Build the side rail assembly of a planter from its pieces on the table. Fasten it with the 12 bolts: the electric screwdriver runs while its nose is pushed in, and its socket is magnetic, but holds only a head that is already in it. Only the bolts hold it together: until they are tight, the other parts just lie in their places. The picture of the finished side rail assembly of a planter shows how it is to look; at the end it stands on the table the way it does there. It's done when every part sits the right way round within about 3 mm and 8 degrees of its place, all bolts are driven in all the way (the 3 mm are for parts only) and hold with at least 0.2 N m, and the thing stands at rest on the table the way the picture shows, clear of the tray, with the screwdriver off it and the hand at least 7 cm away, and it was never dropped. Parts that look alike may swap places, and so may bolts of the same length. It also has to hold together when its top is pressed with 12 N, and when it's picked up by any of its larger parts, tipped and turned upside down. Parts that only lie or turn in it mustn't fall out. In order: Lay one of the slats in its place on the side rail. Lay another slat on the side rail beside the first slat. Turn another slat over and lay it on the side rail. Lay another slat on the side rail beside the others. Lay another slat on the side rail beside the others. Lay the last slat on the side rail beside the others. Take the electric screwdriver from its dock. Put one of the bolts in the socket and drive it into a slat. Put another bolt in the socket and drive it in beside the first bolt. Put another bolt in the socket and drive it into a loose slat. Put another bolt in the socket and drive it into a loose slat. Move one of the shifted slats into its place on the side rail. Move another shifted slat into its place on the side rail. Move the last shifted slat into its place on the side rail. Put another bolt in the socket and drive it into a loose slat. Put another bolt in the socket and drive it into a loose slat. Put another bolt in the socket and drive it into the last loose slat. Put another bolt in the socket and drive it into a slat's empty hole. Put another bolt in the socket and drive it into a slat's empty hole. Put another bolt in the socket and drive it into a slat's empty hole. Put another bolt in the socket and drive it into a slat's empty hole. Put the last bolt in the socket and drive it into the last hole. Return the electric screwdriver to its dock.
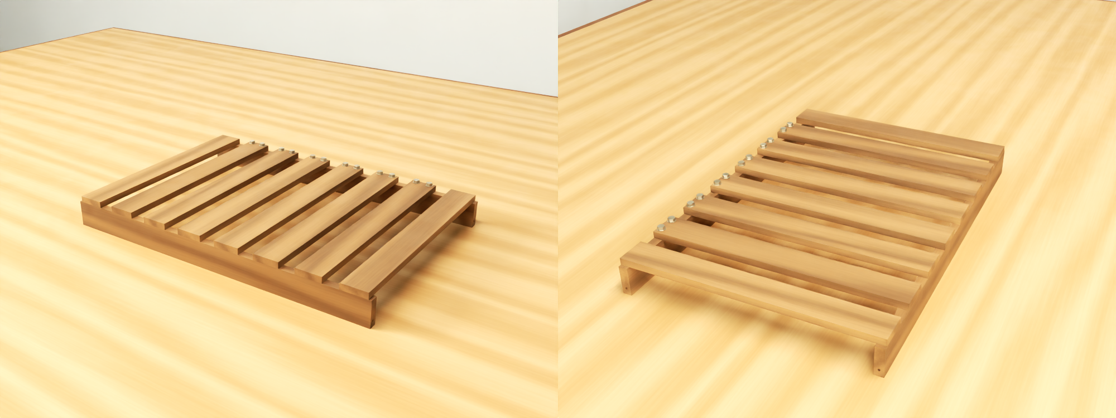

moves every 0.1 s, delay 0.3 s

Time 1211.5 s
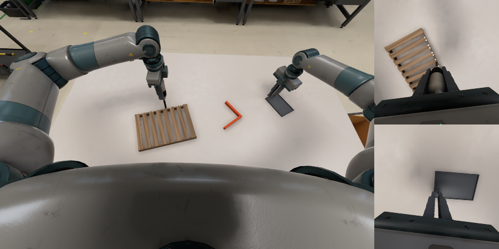C566 R622671371500600500539500408010e639579290 L466638349499600500506500600036e384578325

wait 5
L499499499
L499501499
L499504499
L499505498
L499505498
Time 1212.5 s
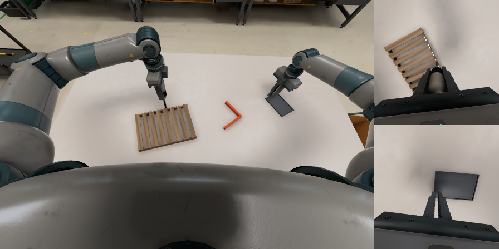C566 R622671371500600500539500408010e639579290 L466638349499600500506500600036e384578325

L499505498
hold
L499503499500500500500
hold
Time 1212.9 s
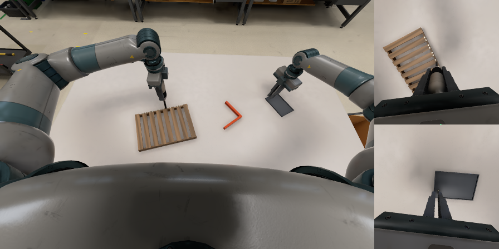C566 R622671371500600500539500408010e639579290 L465640349499600501506499600036e384579325

hold
L498503499
hold
hold
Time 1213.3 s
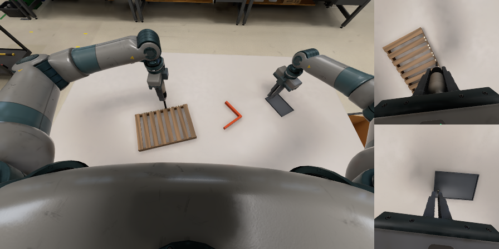C566 R622671371500600500539500408010e639579290 L465640349499600501506499600036e384579325

hold
hold
hold
hold
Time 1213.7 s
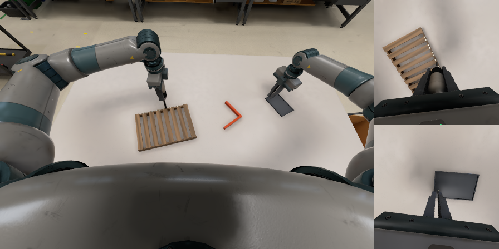C566 R622671371500600500539500408010e639579290 L465640349500600501506499600036e384579324

hold
hold
L499502498
hold
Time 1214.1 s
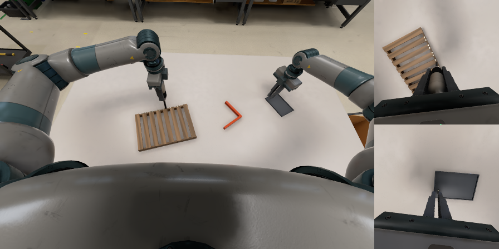C566 R622671371500600500539500408010e639579290 L465640349500600501506500600036e384579324

hold
Le502509498
hold
L499503499
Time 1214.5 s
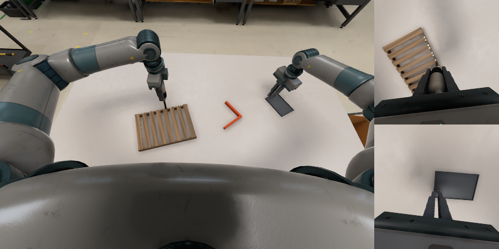C566 R622671371500600500539500408010e639579290 L465640349499600501506499600036e384579324

hold
hold
hold
hold
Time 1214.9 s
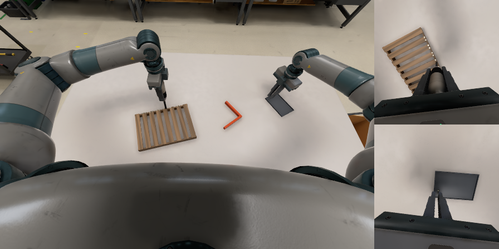C566 R622671371500600500539500408010e639579290 L465640349499600501506499600036e384581324

hold
L498503498
hold
hold
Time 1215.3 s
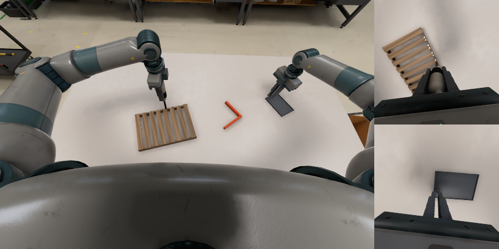C566 R622671371500600500539500408010e639579290 L465640349499600501506499600036e384581324

hold
L499503499
hold
hold
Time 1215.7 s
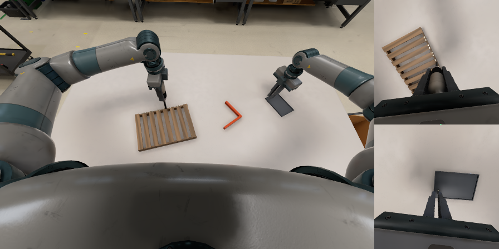C566 R622671371500600500539500408010e639579290 L465641349500600501506499600036e384581324

hold
hold
hold
L499503498
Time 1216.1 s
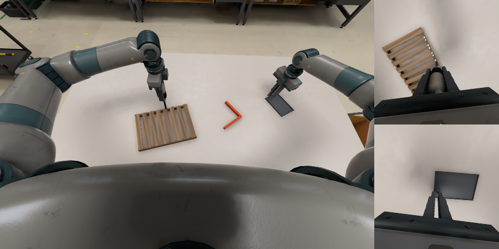C566 R622671371500600500539500408010e639579290 L465641349499600501506499600036e384581324

hold
hold
hold
hold
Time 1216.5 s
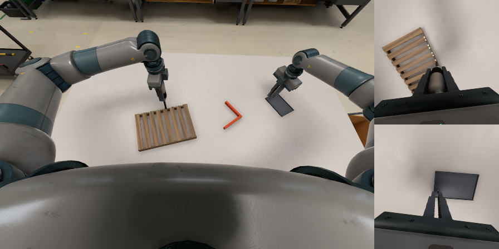C566 R622671371500600500539500408010e639579290 L465641349499600501506499600036e384581324

hold
L499503499
hold
hold
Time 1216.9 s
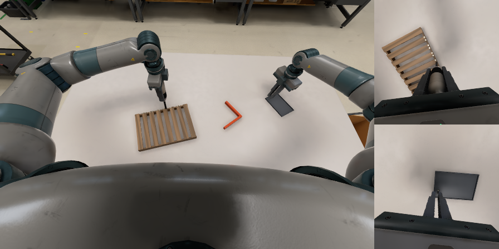C566 R622671371500600500539500408010e639579290 L465641349499600501506499600036e384581324

hold
hold
L498503498
hold
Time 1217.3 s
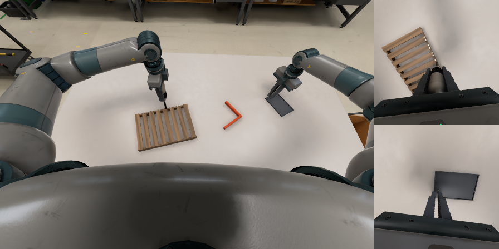C566 R622671371500600500539500408010e639579290 L465641349499600501506499600036e384581324

hold
hold
hold
hold
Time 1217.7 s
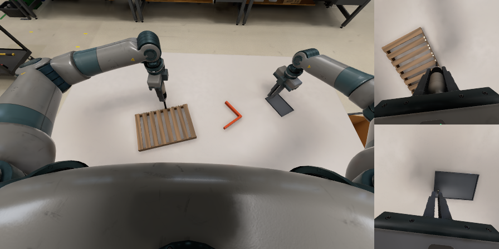C566 R622671371500600500539500408010e639579290 L465641349500600501505499600036e384581324

hold
hold
hold
hold
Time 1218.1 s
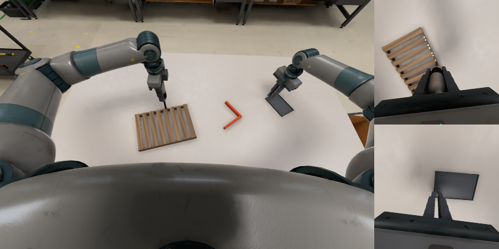C566 R622671371500600500539500408010e639579290 L465641349500600501506499600036e384581324

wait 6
R500500499502500501500
R501502498504500502500
R502503498505500504500
R502504498506500505500
R501503498507500506500
R501504498506500505500 L499503499
R501503498505500503500
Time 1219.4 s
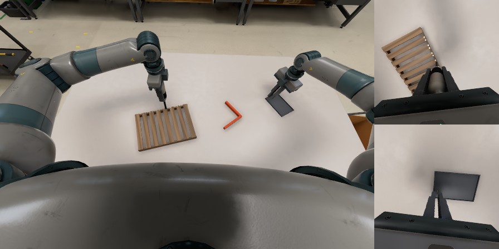C566 R623672371497600503539504408010e640579288 L465641349500600501506499600036e384581324

R500503499
R499503500
R499504499
R499504499
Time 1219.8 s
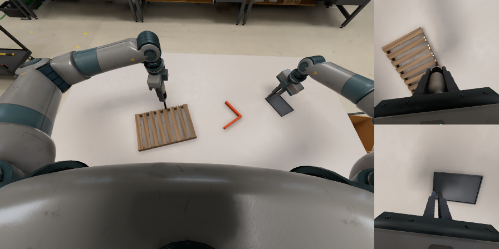C566 R623674371492599510539512409010e643580283 L465641349499600501506499600036e384581324

R499503499
hold
hold
hold
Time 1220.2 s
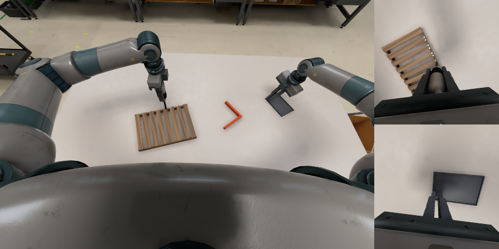C566 R623675371492599510539512409010e643580283 L465641349499600501506499600036e384581324

R499499500500500500503
R499499500500500500503
R499499500500500500495
R499498499
R500498499500500500497
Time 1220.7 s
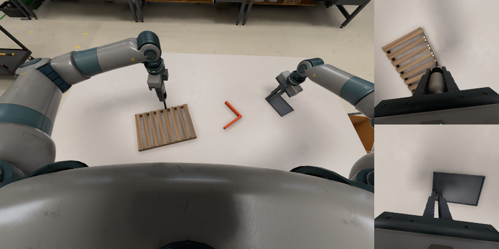C566 R623675371492599510539512409013e643581283 L465641349499600501506499600036e384581324

R502498497
R503499497
R505499496
R504499496
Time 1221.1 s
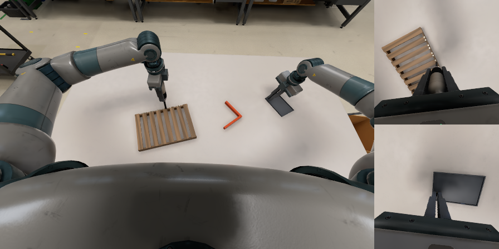C566 R623675371492599510539512409006e643580283 L465641349499600501506499600036e384581324

R503498497
hold
hold
R499498499500500500504
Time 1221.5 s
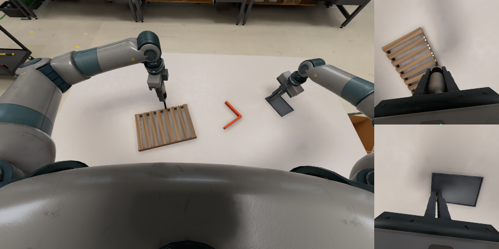C566 R625675370492599510539512409006e644580282 L465641349499600501506499600036e384581324

hold
R499498499499500499500
R498499498496500497500
R496499498494500495500
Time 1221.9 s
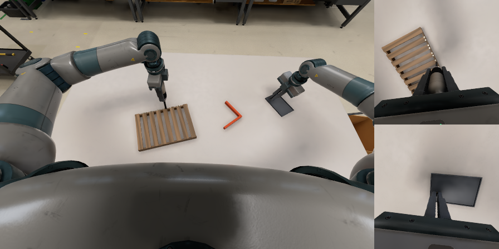C566 R625675370492599510539512409010e644580282 L465641349499600501506499600036e384581324

R495500498492500493500
R496501498492500493500
R496502498
R498502499
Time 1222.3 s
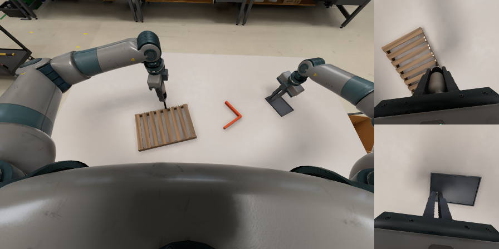C566 R625675370494600507539509408010e643580284 L465641349499600501506499600036e384581324

hold
R499500499500500500490
hold
R499500499500500500500
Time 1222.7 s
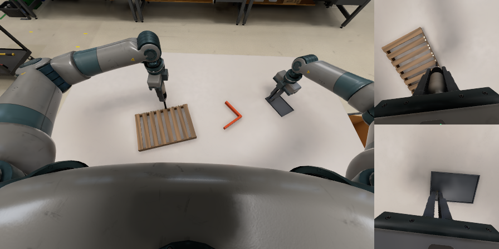C566 R624676369499600500539500408010e640581288 L465641349499600500506500600036e384581324

hold
hold
hold
hold
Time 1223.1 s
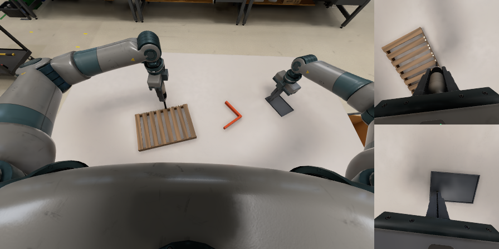C566 R624676369500600500539500408002e639581289 L465641349499600501506499600036e384581324

hold
hold
hold
hold
Re492527494
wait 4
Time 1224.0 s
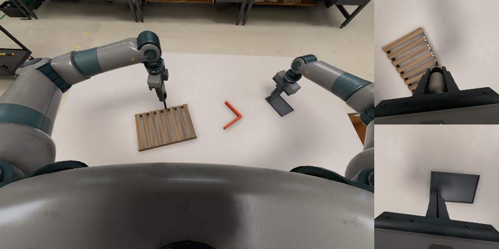C566 R624676369500600500539500408002e639582288 L465641349499600501506499600036e384581324

hold
hold
hold
R499499499500500500507
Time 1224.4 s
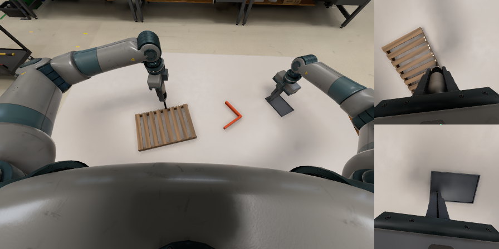C566 R624676369500600500539500408002e638587286 L465641349499600501506499600036e384581324

R499498499
R499497499
R499494499
R499489500 L499503498
R499481500
R496474499500498500500
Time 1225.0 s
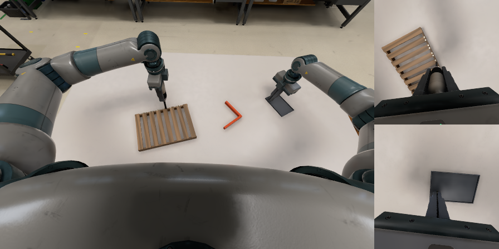C566 R624676369500600500539500408002e638587286 L465641349499600501506499600036e384581324

R480472496501490504500
R461475492501480509500
R442483490503471513500
R432489490504467515500
